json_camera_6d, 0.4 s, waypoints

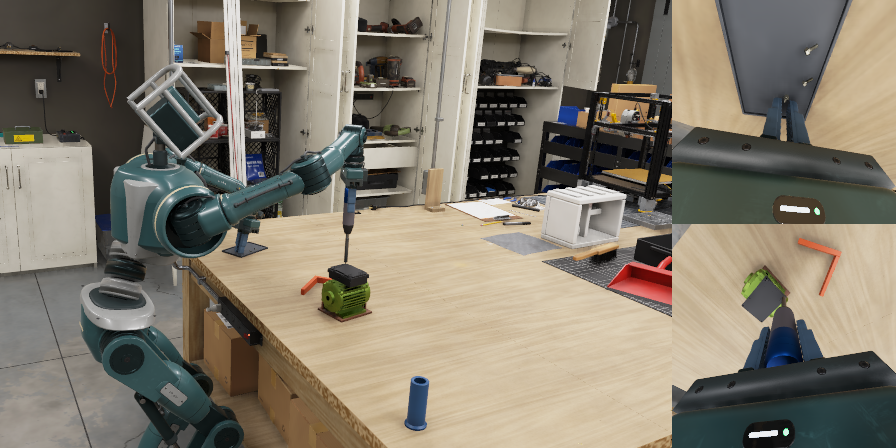R 40 -52 1930, -5 96 28, -15 -29 94, 35. L -352 93 2401, -22 97 9, 75 23 -62, 9. Base. Camera 795, 6 -96 -28
{"right": {"position": [0.040, -0.052, 1.930], "rotation": [-0.987, -0.006, -0.164, -0.155, -0.289, 0.945], "gripper": 0.035}, "left": {"position": [-0.352, 0.093, 2.401], "rotation": [0.626, 0.072, 0.777, 0.748, 0.229, -0.623], "gripper": 0.009}, "base": [0.000, 0.000, 0.000]}

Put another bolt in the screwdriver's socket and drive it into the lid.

{"right": {"position": [0.041, -0.055, 1.930], "rotation": [-0.986, -0.006, -0.164, -0.155, -0.288, 0.945], "gripper": 0.000}, "left": {"position": [-0.352, 0.093, 2.401], "rotation": [0.626, 0.072, 0.777, 0.748, 0.229, -0.623], "gripper": 0.010}, "base": [0.000, 0.000, 0.000]}
